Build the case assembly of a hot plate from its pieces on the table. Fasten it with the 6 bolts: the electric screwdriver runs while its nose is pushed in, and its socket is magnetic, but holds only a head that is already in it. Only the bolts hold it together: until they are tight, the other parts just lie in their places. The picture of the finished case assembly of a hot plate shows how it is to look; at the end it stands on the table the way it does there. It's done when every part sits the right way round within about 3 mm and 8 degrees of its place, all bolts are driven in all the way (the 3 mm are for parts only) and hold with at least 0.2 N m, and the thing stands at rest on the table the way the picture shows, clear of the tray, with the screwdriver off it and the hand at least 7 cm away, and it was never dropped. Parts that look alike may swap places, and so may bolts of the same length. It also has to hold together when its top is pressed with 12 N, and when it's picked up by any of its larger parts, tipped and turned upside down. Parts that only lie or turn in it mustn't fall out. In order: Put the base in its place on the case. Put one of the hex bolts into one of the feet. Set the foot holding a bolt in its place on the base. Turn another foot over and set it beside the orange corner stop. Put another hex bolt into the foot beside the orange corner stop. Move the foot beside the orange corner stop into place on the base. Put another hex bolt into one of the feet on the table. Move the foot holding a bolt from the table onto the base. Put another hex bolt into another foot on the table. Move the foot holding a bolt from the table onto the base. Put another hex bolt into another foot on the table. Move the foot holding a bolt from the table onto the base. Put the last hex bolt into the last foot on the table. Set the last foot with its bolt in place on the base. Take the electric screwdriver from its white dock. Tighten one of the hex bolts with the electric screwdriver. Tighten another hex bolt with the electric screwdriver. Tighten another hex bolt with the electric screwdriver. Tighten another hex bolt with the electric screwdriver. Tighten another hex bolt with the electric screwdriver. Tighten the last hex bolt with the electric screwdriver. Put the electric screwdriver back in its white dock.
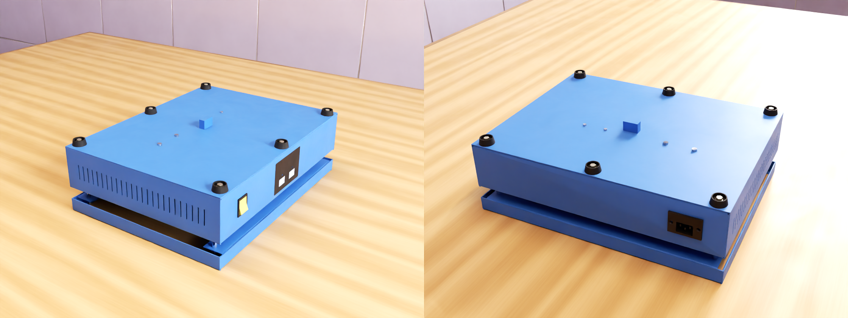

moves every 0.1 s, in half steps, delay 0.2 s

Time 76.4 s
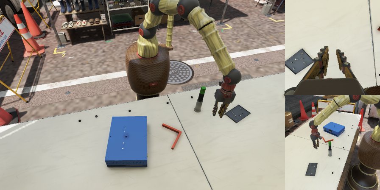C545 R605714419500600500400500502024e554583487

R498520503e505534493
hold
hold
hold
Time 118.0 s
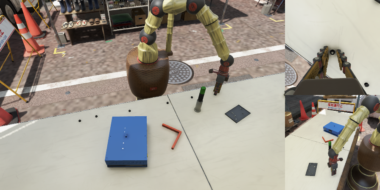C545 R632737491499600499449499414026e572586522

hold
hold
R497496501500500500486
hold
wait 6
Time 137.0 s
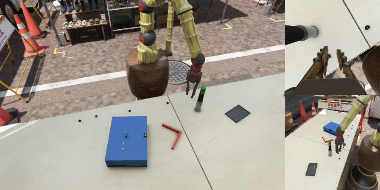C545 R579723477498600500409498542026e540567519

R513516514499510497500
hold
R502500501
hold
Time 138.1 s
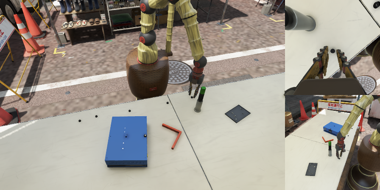C545 R584730482499600500414499551026e544570519

hold
R499500504
R502506511
R503516517
R506526516
R505528513
R502520508
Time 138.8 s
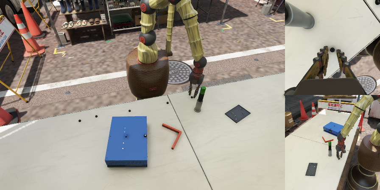C545 R585733484499600500414499551026e546572518

R498512503
R496504502
R499502502
hold
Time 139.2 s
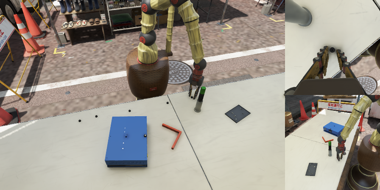C545 R585737485499600500414499551026e548574517

hold
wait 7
R498498503500500500490
R498498503500500500490
R496500502500500500488
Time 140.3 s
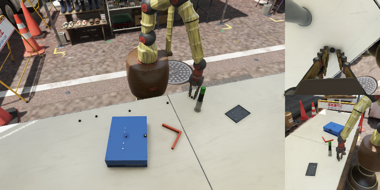C545 R586737485499600500414499551026e548575517

hold
hold
R496498502
hold
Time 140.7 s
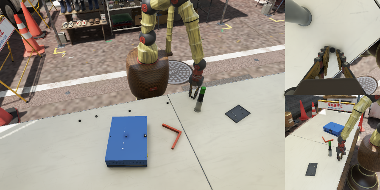C545 R585737485500600500414500551016e548574517

hold
R499498502500500500497
hold
hold
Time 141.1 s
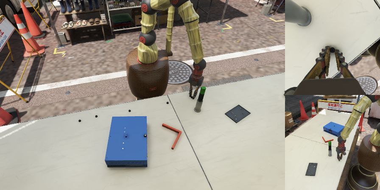C545 R585737485499600500414499552016e548575517

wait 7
R497490501
R497482501
R487470491501498498500
R473462479505498496500
R452466457509500494500
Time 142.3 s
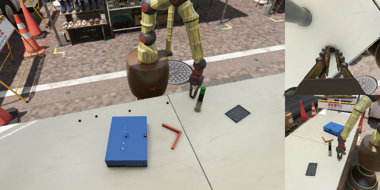C545 R585736485499600500414499552016e547574518

R437478437515502493500
R423488428516500491500
R423492428517500490500
R422490429516500491500
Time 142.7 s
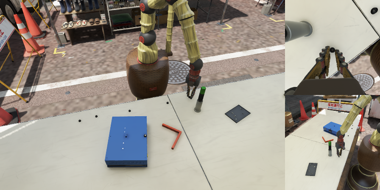C545 R577730478503600506414499551016e539571514

R426490424516500491500
R430490422516500491500
R432488422516500491500
R438486414516500491500
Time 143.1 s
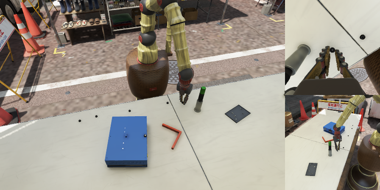C545 R562728463510598518414500551016e529573502

R443486407516500491500
R454488401516500491500
R466488401516498491500
R477488399517498490500
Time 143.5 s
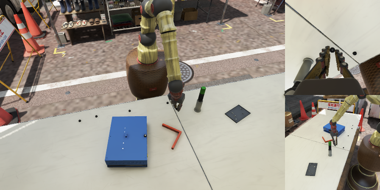C545 R548726443518593531414500551016e519581485

R486488398517500490500
R491488394516500491500
R493490393516500491500
R495492395514500490500
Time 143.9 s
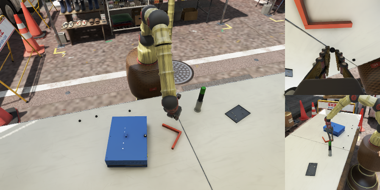C545 R543724422524587542414499551016e515595468

R496494397514502490500
R496494407513502492500e492630434
R497500420512502494500
R499508446509500494500
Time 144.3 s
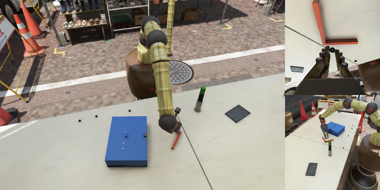C545 R542722400529581551414499550016e512616454

R502508470
R501508491
hold
hold
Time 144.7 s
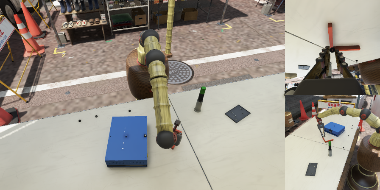C545 R541724390532577556414499550016e511630448

hold
hold
hold
hold
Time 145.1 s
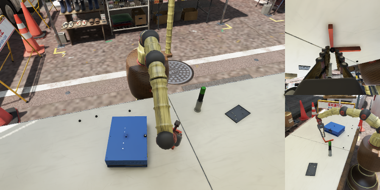C545 R541725390532577555414499550016e511630448

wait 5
R501496503501500498500
R499500504
R501506506
R503512507
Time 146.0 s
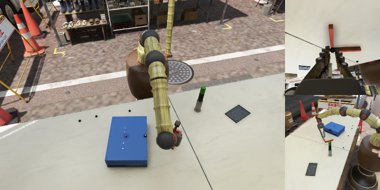C545 R541725390532576556414500551016e511631448

R503518507
R499520504
R498516503
R498510503
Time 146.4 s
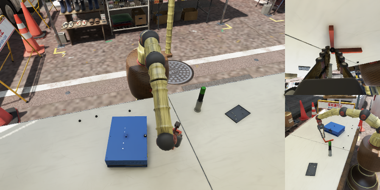C545 R542728390532576556414500550016e512632448

hold
R498502503
hold
hold
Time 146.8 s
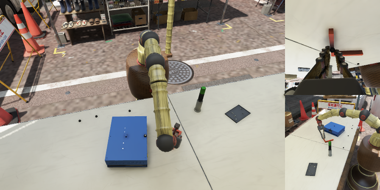C545 R542730391533576556414500550016e512634447

hold
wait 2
R499502502
R496502499
R495504497
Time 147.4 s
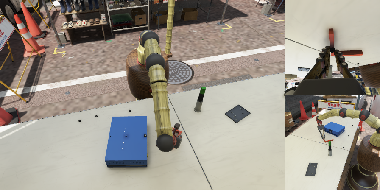C545 R542730390533576556414500550016e512635447

R493504495
R493504495
R493502495
R493500495
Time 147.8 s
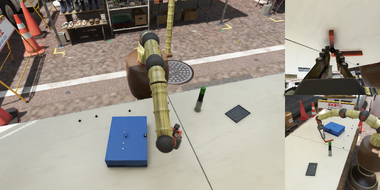C545 R541730389533576556414500550016e511637447

R492500494
R492500494
R492500494
R492502494
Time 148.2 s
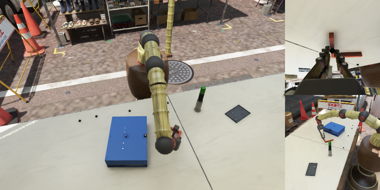C545 R540731388533576556414500550016e511640446

R493502495
R494502498
R494502498
R494504498
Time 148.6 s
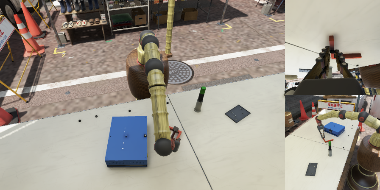C545 R539732386533576556414500551016e510642445

R496506499
R497504501
R497504501
hold
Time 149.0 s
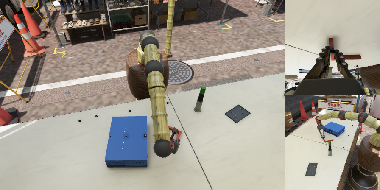C545 R538733385533576556414500550016e510644445

hold
hold
hold
hold
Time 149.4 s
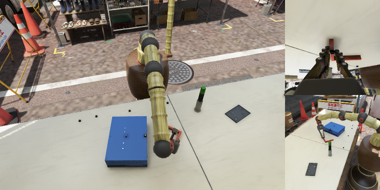C545 R538733385533576556414500550016e510645445

hold
hold
hold
hold
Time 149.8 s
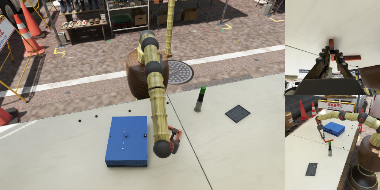C545 R538733385533576556414500550016e510645445

hold
hold
R498500503499500502507
R499498504
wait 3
R499494504
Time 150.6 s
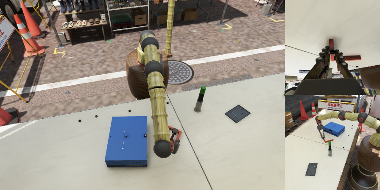C545 R538733385532576556414499550019e510645445

hold
hold
hold
hold
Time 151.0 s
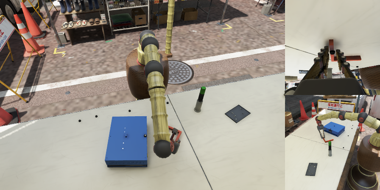C545 R538733385532577556414499550023e510644445

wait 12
R499492504
R499484504
R501468503
R502448504
R513440506497494501488
R540450513493480503500
